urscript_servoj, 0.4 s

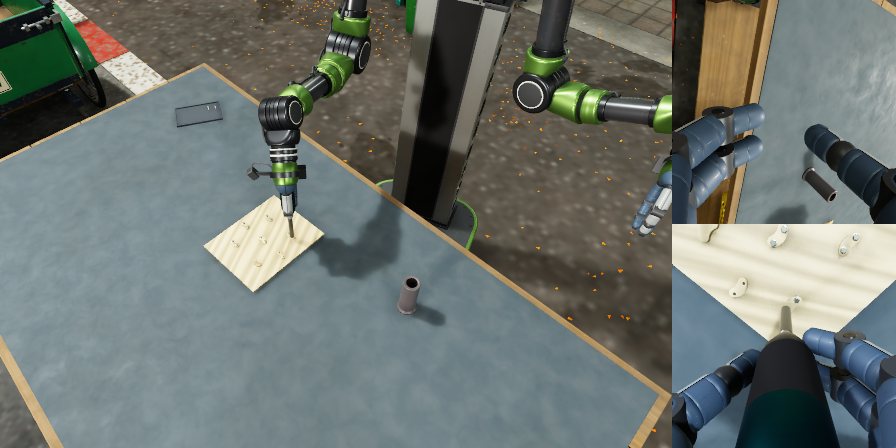R joints -1 8 95 20 -68 149, 580 -179 133, 1 0 -100, -87 -50 -1, 22, tips 0 -20 144, 12 20 146, -12 18 146. L joints 68 1 112 70 -86 114, 400 542 257, 54 -8 -84, 82 -15 55, 26, tips 0 22 146, 12 -21 147, -12 -21 147. Torso joints 699. Base. Camera 1194 251 992, -56 -28 -78, -44 90 0
servoj([-0.0115, 0.1467, 1.6530, 0.3516, -1.1804, 2.5986]) # right
rq_move(210) # right
set_thumb([0.000, -0.020, 0.144]) # right
set_index([0.012, 0.020, 0.146]) # right
set_middle([-0.012, 0.018, 0.146]) # right
servoj([1.1929, 0.0236, 1.9495, 1.2235, -1.5003, 1.9962]) # left
rq_move(203) # left
set_thumb([0.000, 0.022, 0.146]) # left
set_index([0.012, -0.021, 0.147]) # left
set_middle([-0.012, -0.021, 0.147]) # left
set_torso([0.699])
set_base([0.000, 0.000, 0.0000])

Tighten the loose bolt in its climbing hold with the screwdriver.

servoj([-0.0113, 0.1449, 1.6276, 0.3549, -1.1580, 2.5895]) # right
rq_move(241) # right
set_thumb([0.000, -0.001, 0.136]) # right
set_index([0.012, 0.002, 0.140]) # right
set_middle([-0.012, 0.001, 0.140]) # right
servoj([1.1906, 0.0240, 1.9484, 1.2214, -1.4986, 1.9967]) # left
set_index([0.012, -0.020, 0.147]) # left
set_base([0.000, 0.000, -0.0002])
